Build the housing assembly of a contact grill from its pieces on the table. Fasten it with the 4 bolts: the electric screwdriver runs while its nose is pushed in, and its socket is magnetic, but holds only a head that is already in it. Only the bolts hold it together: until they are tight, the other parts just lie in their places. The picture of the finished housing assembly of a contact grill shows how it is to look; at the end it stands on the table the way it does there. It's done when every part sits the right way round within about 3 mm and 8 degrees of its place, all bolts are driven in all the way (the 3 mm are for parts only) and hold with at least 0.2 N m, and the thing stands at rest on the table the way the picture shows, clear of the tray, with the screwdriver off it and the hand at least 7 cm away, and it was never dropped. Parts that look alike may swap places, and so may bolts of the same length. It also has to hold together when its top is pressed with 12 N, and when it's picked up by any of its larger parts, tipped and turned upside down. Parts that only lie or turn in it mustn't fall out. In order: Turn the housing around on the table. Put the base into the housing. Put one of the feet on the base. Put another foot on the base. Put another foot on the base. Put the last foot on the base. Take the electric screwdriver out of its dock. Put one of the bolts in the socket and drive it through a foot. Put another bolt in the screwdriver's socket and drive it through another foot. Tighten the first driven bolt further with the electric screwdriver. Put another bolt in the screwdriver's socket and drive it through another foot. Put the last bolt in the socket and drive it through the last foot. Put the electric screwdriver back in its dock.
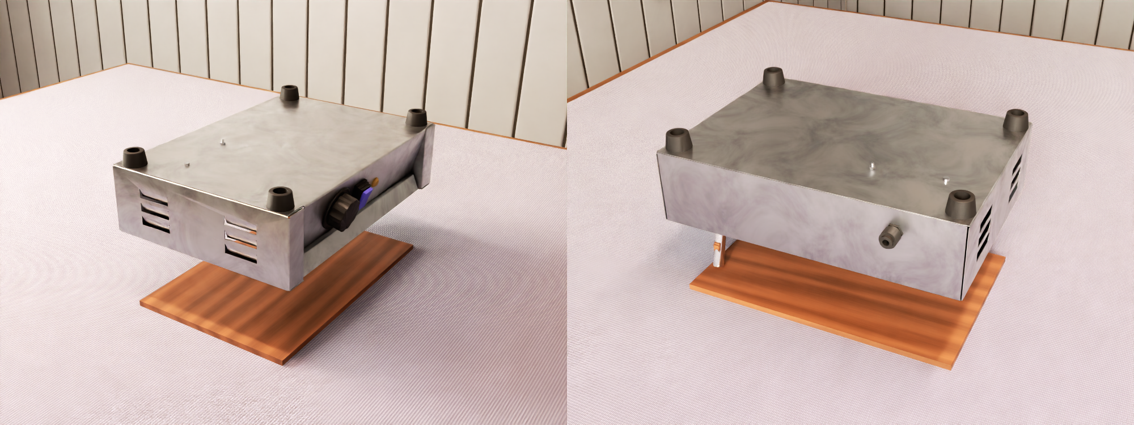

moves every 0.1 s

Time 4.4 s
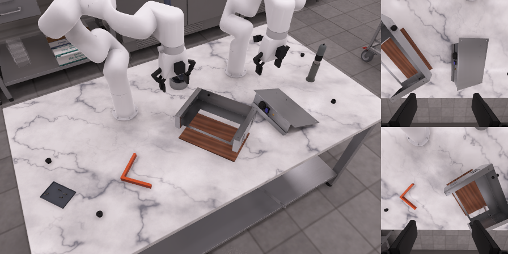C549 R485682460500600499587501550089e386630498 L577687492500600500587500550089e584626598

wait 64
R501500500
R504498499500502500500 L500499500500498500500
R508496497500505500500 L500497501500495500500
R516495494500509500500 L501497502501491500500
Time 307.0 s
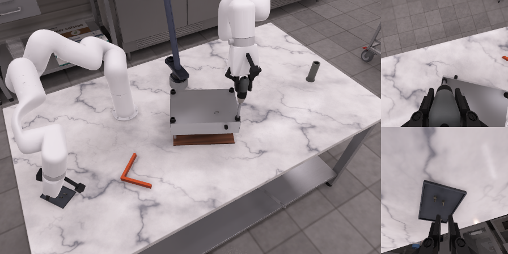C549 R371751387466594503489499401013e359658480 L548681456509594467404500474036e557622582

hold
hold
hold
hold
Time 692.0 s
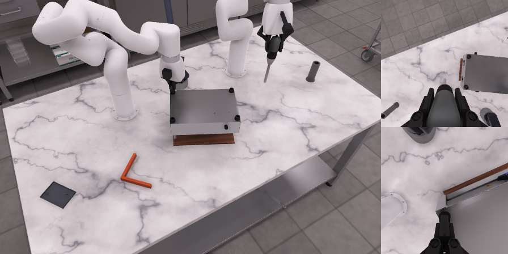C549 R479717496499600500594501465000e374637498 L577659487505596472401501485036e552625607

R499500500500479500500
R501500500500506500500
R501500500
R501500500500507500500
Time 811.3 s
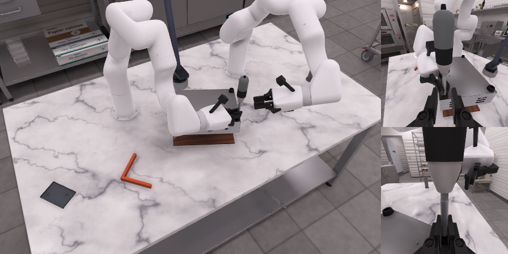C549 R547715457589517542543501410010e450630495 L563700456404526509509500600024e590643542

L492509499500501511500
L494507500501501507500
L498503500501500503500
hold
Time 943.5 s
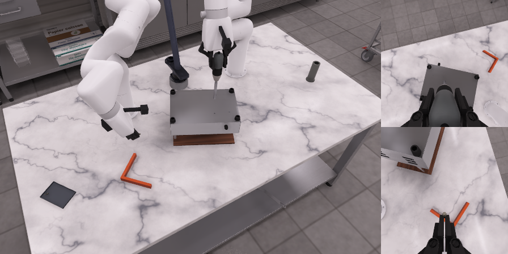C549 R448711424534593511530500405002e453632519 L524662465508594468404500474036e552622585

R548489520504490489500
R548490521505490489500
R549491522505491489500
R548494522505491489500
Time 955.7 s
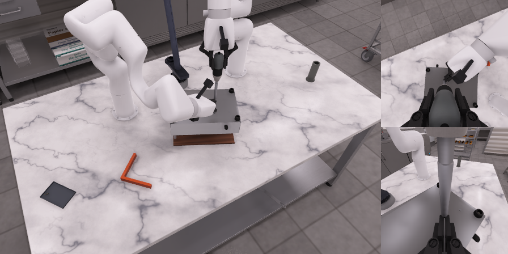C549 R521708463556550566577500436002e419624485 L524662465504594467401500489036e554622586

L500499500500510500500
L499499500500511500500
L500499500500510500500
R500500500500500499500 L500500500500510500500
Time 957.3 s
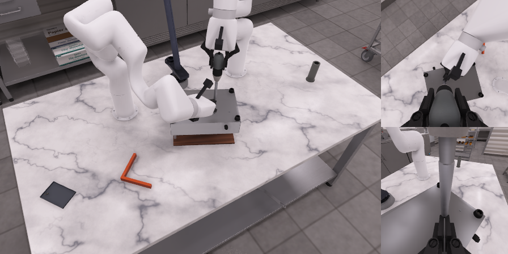C549 R521708463556550566577500436002e418624485 L524662464493594467402499520036e554622587

L500500500500510500500
L500500500500510500500
L499500500500511500500
L499500500500510500500
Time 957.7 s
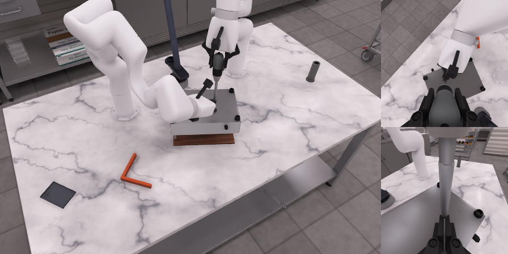C549 R521708463556550566577500436002e418624485 L524662464488594469406499535036e555622587

R500499500 L500500500500510500500
L500500500500510500500
L500500500500509500500
L500500500500506500500
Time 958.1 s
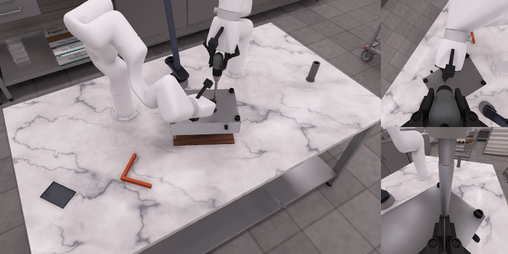C549 R521708463556550566577500436002e419624485 L523662465483594471412499547036e556622586

hold
hold
hold
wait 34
R500500500500500500514
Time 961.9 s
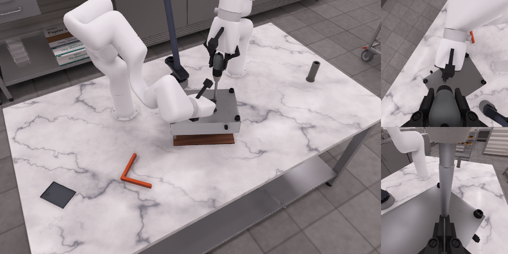C549 R521707463556550566577500436002e418624485 L523662464483594471412499548036e556622586

R500500500500500500507
hold
hold
R499500499
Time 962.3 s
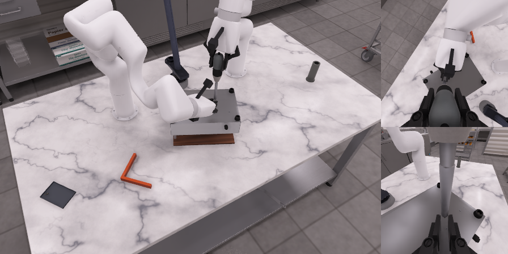C549 R521707463556550566577500436013e418624485 L523662464483594471412499548036e556622586

R498502498
R498503497
R499502499
hold
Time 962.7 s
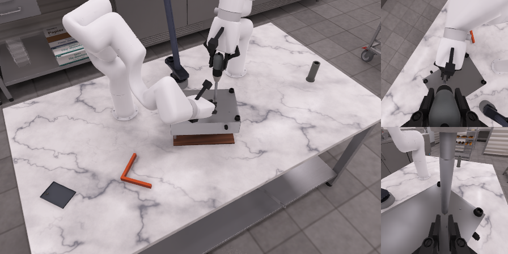C549 R521708462556549566577500436013e418625484 L523662464483594471412499548036e556622586

hold
hold
hold
hold
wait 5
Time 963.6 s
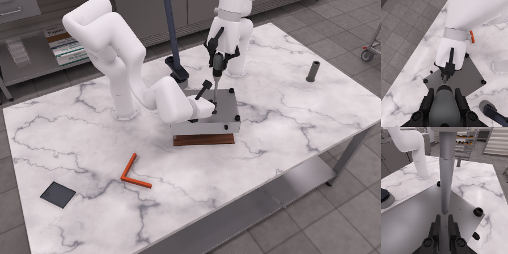C549 R521708462556550566577500436013e418625484 L523662464483594471412499548036e556622586

hold
hold
hold
hold
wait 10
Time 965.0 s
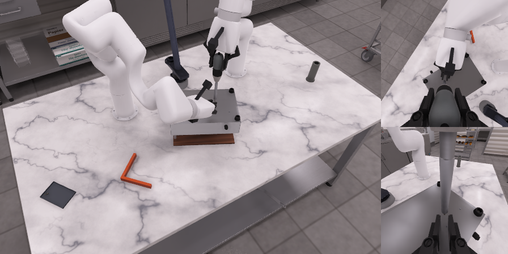C549 R521708462556549566577500436013e418625484 L523662464483594471412499548036e556622586

hold
hold
hold
hold
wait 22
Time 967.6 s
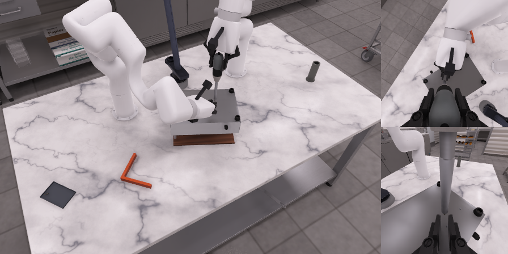C549 R521708462556549566577500436013e418625484 L523662464483594471412499548036e556622586

hold
hold
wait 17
R499499499 L501499501
R496495497499500501500 L502498504
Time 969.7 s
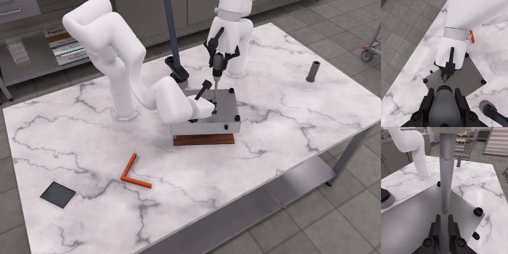C549 R520708462556550566577500436013e418625484 L524662465483594471412499548036e556622586

R493491495498501502500e498497513 L506498509
R489489495498501503500 L511499517
R485488492497502503500 L516501523
R485486491497502503500 L520503530e499504534
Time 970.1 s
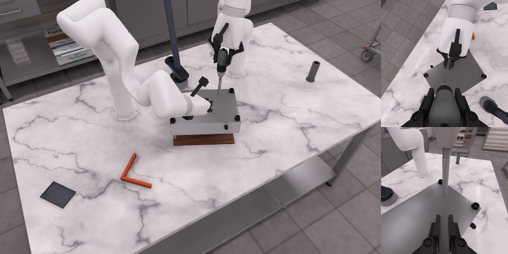C549 R515703459556555563575500434013e412624487 L529662473483594471412499548036e554623594

R483484490496502504500 L523506534
R475479487494502505500 L522509535
R465475481493504507500 L519511534
R459476479493504508500 L519512533
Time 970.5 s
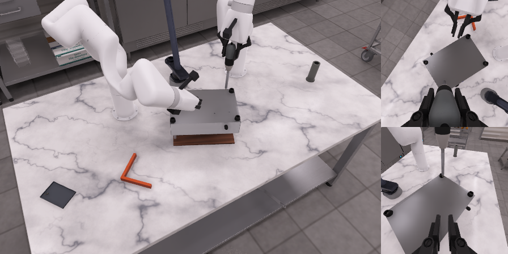C549 R503694452554564554571500430013e397627489 L537667488483594471412499548036e553626610

R459481481493503508500 L518513528
R456484478493504508500 L515514523500500500500
R455488478493504508500 L510511517
R454492479493503509500 L507507510
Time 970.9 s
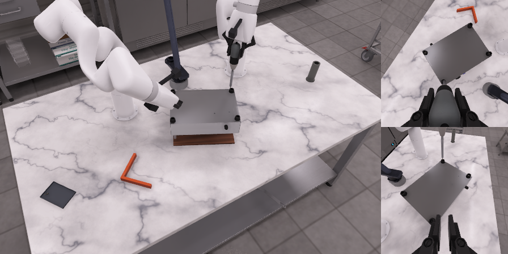C549 R487688444550574545567499426013e386630497 L543672496483594470412499548036e552631621

R453495478494503509500 L504504505
R452498478494503509500 L501501502
R450500477494504509500 L500499501
R449502477494504509500
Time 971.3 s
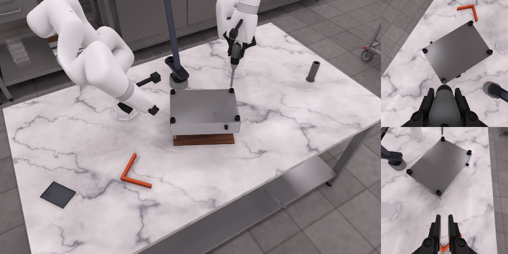C549 R463687432542585532562500421013e383631503 L544673498483594471412499548036e552632622

R450504478495503509500
R451507479495503509500
R450510479494503509500e497502507
R449512478494504509500
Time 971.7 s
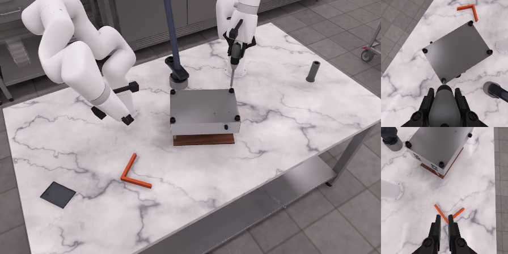C549 R442690423533592522557499418013e381632507 L544673498483594471412499548036e552632622

R450513478495504509500
R449516480495504509500
R450517483495504509500
R451518482495504509500
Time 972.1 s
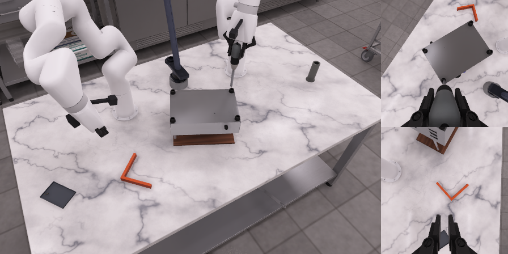C549 R421696414522597514552500415013e382632509 L544673498483594471412499548036e552632622

R453519482495503509500
R452521483495504509500
R453523484495504510500
R455526484495504510500e504497496
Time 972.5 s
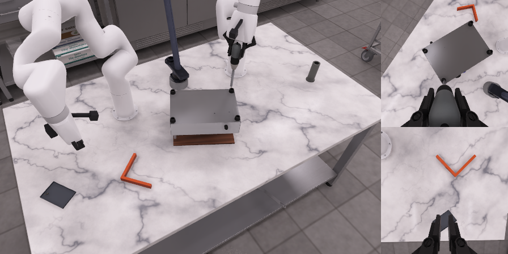C549 R400705407510599506547501412013e385630509 L544673498483594471412499548036e552632622

R459527485495503509500
R459528485495504509500
R460528484495504510500
R461529486496504510500
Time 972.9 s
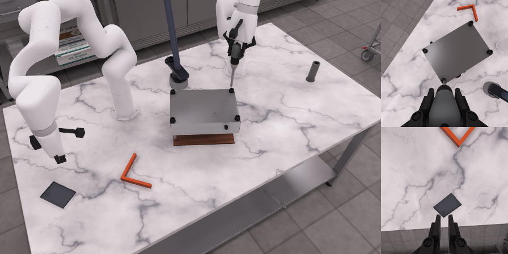C549 R385715401498600500542500409013e388628505 L544673498483594471412499548036e552632622

R463530488496504509500e508497483
R471526491496503508500e500501487
R480522492497502506500
R486521492497502505500
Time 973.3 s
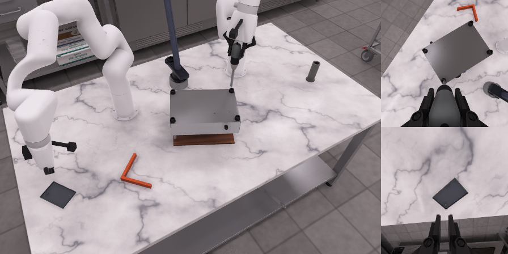C549 R371727396487599496538501407013e389628498 L544673498483594471412499548036e552632622

R484522492497502506500
R480529491497502508500
R478533491496503509500
R480534492496504508500
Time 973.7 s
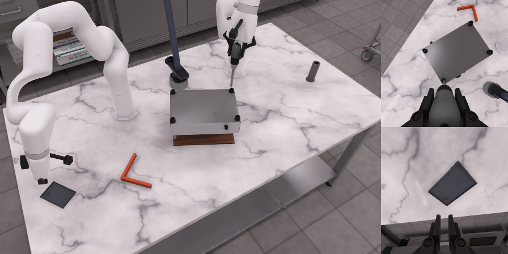C549 R362740392476597492533501406013e385631491 L544673498483594471412499548036e552632622

R486530492497503507500
R488525494498502506500
R490520496498501505500
R493514497498501504500
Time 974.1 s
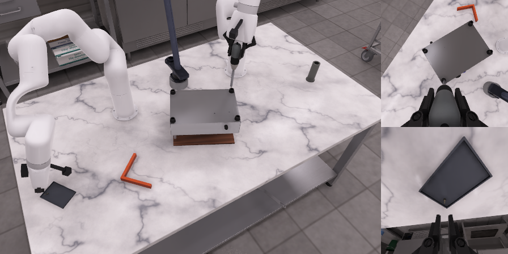C549 R357750390469594490531500405013e379636484 L544673498483594471412499548036e552632622

R498510498
hold
hold
hold
hold
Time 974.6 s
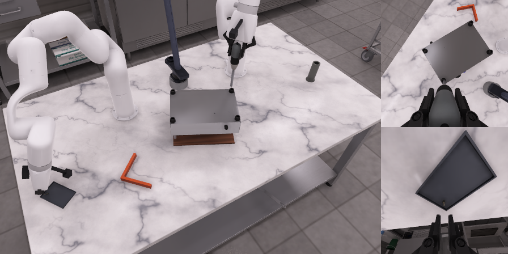C549 R356751389467594489530500405013e378637483 L544673498483594471412499548036e552632622

hold
hold
hold
hold
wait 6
